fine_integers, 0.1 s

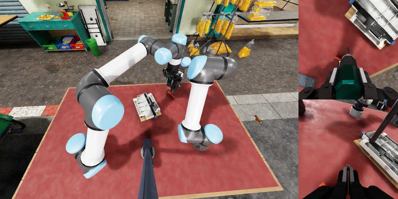R 504 -271 103, -78 42 -46, 31 91 29, 2. L 443 -197 317, -3 0 -100, 50 87 -1, 33. Camera -89 -5 852, 56 -4 -83, -6 -100 0
50378,-27065,10257,-1681,-20860,-5052,166,44285,-19682,31715,-8027,-30056,59,3304

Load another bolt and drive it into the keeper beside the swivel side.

50014,-25250,10388,-3176,-19945,-4418,0,44283,-19692,31816,-8032,-30086,52,26
